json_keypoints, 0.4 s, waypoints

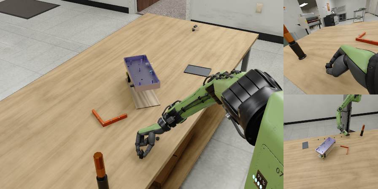R 234 -561 33, 43 55 -72, 79 -62 -1, 3, tips 16 33 124, 17 57 126, 6 45 63, -11 43 56. Base. Camera 416 270 937, -18 -79 -58, -97 25 -4
{"arm": {"points": [182.6, -626.8, 118.6, 224.8, -553.7, 32.6, 242.8, -567.8, 32.5], "thumb": [16.0, 33.0, 124.1], "index": [16.7, 56.7, 125.6], "middle": [6.3, 45.1, 62.7], "ring": [-10.5, 43.4, 55.8]}, "base": [0.0, 0.0, 0.000]}

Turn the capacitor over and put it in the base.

{"arm": {"points": [181.5, -626.1, 114.3, 226.1, -554.6, 28.3, 241.7, -567.3, 28.2], "thumb": [16.8, 41.2, 122.1], "index": [17.8, 48.0, 122.9], "middle": [6.3, 45.1, 62.6], "ring": [-10.7, 42.6, 55.9]}}
